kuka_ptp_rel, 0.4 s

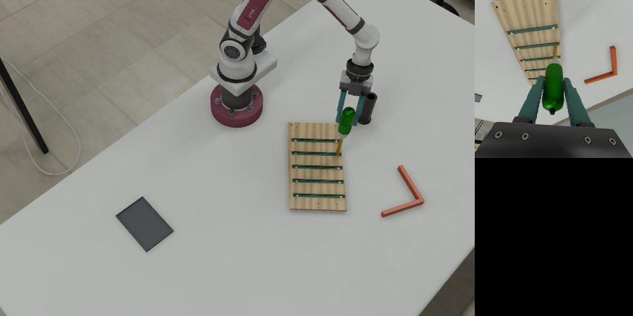R joints -26 16 114 -42 61 86, 354 79 188, 18 -29 -94, 86 52 1, 35. Camera 769 -769 1345, -39 39 -83, 71 71 0

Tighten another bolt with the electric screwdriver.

GRIP(0.0)
